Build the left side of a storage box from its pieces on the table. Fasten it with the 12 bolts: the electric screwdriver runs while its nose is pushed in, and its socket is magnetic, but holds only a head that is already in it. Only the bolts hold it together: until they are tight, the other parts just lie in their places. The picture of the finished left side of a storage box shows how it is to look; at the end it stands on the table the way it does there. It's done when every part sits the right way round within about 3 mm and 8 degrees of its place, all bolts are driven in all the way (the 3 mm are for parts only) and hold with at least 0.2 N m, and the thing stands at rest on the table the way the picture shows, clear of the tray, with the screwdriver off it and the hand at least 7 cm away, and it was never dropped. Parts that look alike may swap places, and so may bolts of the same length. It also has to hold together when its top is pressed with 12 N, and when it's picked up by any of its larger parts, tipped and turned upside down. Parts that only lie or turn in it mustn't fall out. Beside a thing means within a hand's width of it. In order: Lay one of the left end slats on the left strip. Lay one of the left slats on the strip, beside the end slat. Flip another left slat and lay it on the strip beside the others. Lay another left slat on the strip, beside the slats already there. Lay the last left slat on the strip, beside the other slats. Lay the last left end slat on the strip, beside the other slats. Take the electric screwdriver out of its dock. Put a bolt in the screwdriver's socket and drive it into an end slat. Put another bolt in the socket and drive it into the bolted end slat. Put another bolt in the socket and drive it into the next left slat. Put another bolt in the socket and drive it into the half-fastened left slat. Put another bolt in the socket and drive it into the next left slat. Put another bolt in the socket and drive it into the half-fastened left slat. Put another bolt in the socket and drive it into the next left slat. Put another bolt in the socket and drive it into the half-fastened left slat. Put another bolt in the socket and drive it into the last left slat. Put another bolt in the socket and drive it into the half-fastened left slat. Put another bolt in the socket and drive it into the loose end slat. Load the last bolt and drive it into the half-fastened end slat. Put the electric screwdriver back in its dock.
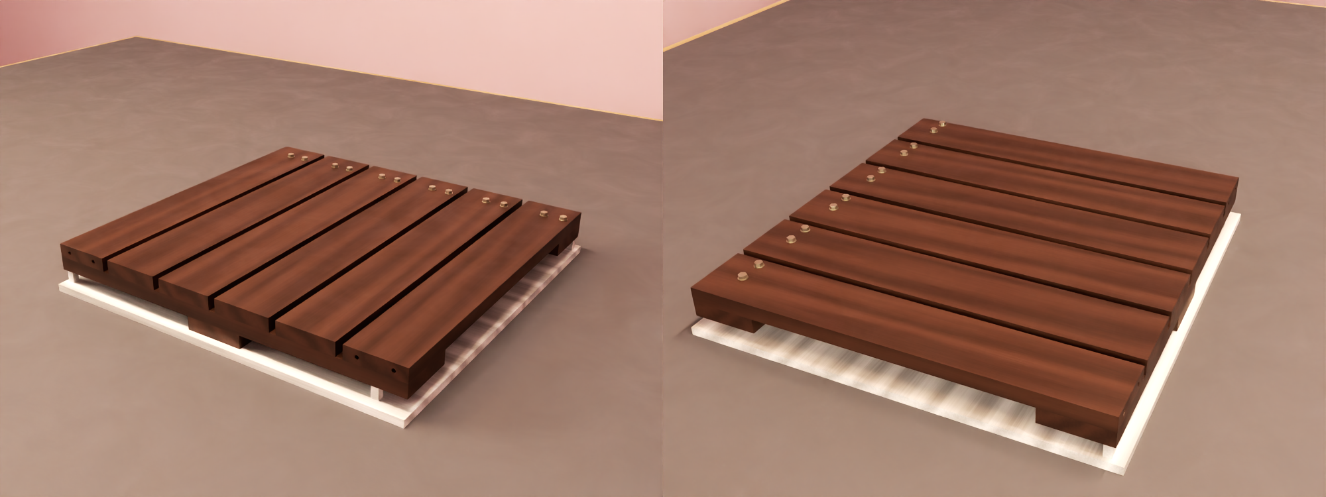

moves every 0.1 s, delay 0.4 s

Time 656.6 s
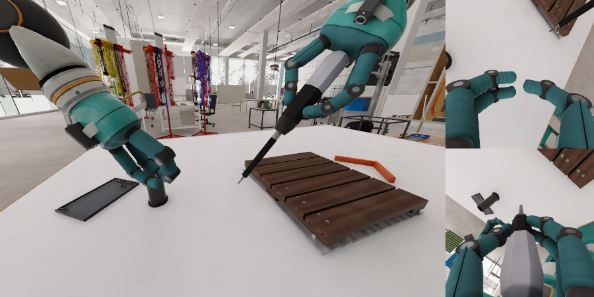C520 R530505313449586499573543448018t500482644i512517646m488518646e623450268 L475535303554584505569459441008t500513629i512488631m488488631e383457269 E496520

R504507517504481483500 L456511514502506514500t500499500i500501500m500501500
R503511511502488489500 L456512513502506514500
R502511506502493494500 L455512514502506514500
R501509503 L454512514501507514500e501499501
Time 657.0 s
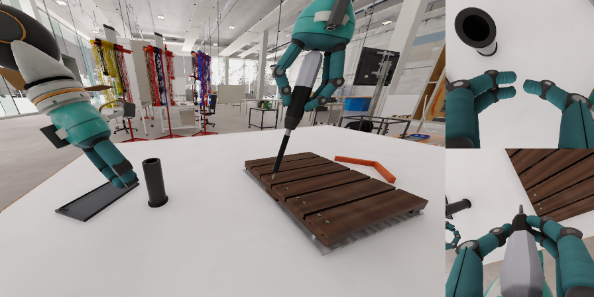C520 R536502323485599501598515491018t500482644i512517646m488518646e609444280 L456538308536593504570475433008t500513629i512488631m488488631e382453263 E496520

R500505501 L454512513500507514500
L454512513501507514500
L455512513501506514500
L460511511500505512500
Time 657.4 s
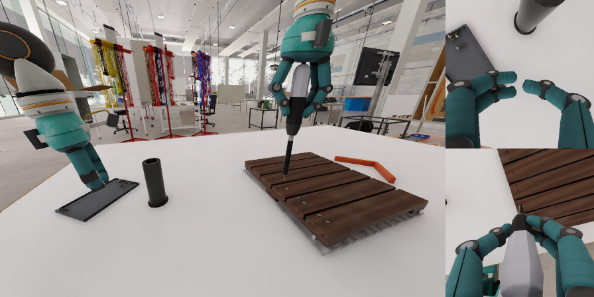C520 R538507328499600503600501507018t500482644i512517646m488518646e602444286 L436544314517598504567491426007t500512629i512489631m488489630e380454262 E496520

L467509509499505510500
L478506507500504507500
L487503504500502505500
hold
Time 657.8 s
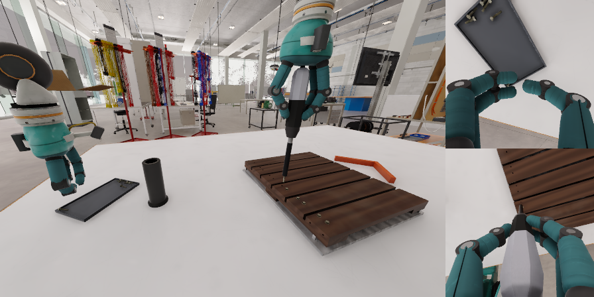C520 R537508328499600503600501507018t500482644i512517646m488518646e601445286 L416549319498600504559504420007t500512629i512489631m488489630e381454262 E496520

L499501501
hold
L500500500
hold
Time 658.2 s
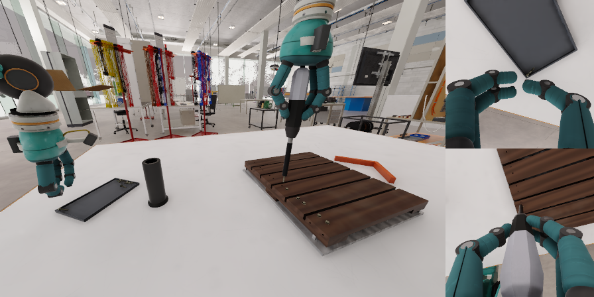C520 R537508328498600503600501507018t500482644i512517646m488518646e602445286 L407551322488599503555509417007t500512629i512489631m488489630e381456263 E496520

hold
hold
hold
hold
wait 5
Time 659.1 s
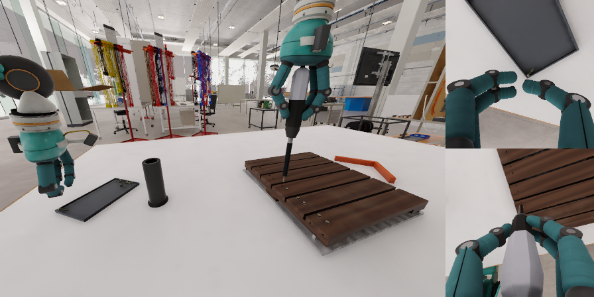C520 R537508328498600503600501507018t500482644i512517646m488518646e602445286 L407551322488599503555509417007t500512629i512489631m488489630e381456264 E496520

hold
hold
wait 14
R500500500
R499501501
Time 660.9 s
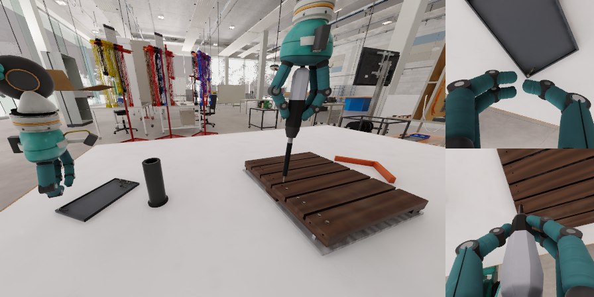C520 R537508328498600503600501507018t500482644i512517646m488518646e602445286 L407551322488599503555509417007t500512629i512489631m488489630e381456264 E496520

R499502502
R500503503
R500503503
R500503502
R500503501
R501504499
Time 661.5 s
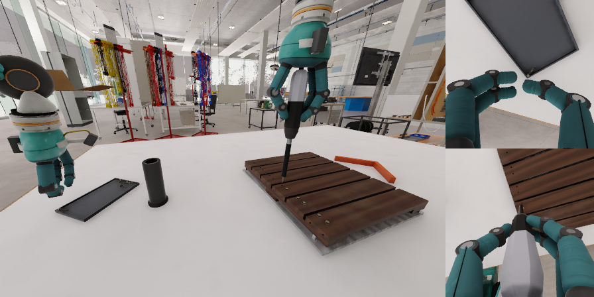C520 R537509329498600503600501507018t500482644i512517646m488518646e601445287 L407551322488599503555509417007t500512629i512489631m488489630e381456264 E496520

R500503499
R500502499
R500502500
hold
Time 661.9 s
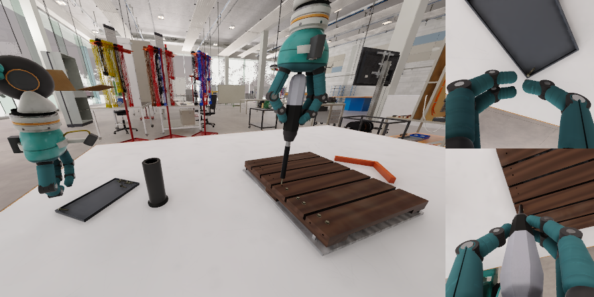C520 R537510330498600503600501507018t500482644i512517646m488518646e601446287 L407551322488599503555509417007t500512629i512489631m488489630e381456264 E496520

hold
R500502499
Rt500527487
hold
